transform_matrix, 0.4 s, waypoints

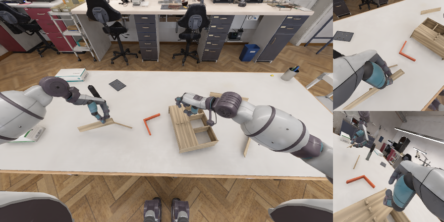R 554 -82 199, 21 29 -93, 61 71 36, 10, tips 24 37 133, 26 80 135, 9 54 93. L 489 359 177, -53 -29 -80, -84 28 46, 0, tips 22 -48 153, 29 -67 154, 6 -67 155. Base. Camera 166 1 713, 59 1 -81, 2 -100 0
right matrix: -0.765 0.610 0.206 0.554 0.643 0.708 0.291 -0.082 0.032 0.355 -0.934 0.199; gripper: 0.010; thumb: 0.024 0.037 0.133; index: 0.026 0.080 0.135; middle: 0.009 0.054 0.093
left matrix: -0.087 -0.842 -0.532 0.489 -0.918 0.276 -0.286 0.359 0.387 0.464 -0.797 0.177; gripper: 0.000; thumb: 0.022 -0.048 0.153; index: 0.029 -0.067 0.154; middle: 0.006 -0.067 0.155
base: 0.000 0.000 0.000

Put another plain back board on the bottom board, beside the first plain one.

right matrix: -0.968 0.201 0.152 0.568 0.250 0.853 0.458 -0.054 -0.038 0.481 -0.876 0.226
left matrix: -0.372 -0.800 -0.471 0.529 -0.673 0.582 -0.457 0.291 0.639 0.147 -0.755 0.238; thumb: 0.025 -0.066 0.147; index: 0.029 -0.057 0.150; middle: 0.006 -0.060 0.152
